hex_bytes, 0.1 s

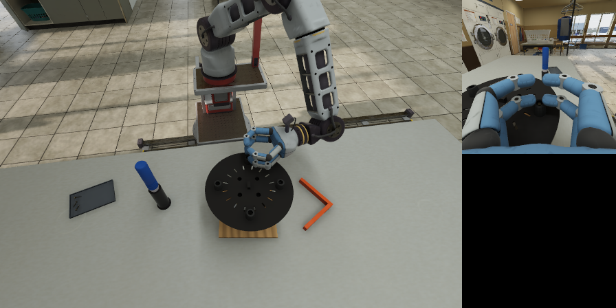R 29 463 371, -95 8 -30, -30 0 95, 10, tips 18 -13 131, 18 13 131, -18 12 130, -18 -13 130. Base. Camera 672, -2 78 62, 100 3 0

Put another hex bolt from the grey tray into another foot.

81A8007FE800800800EB5800800800800800800800800800800800800800800800
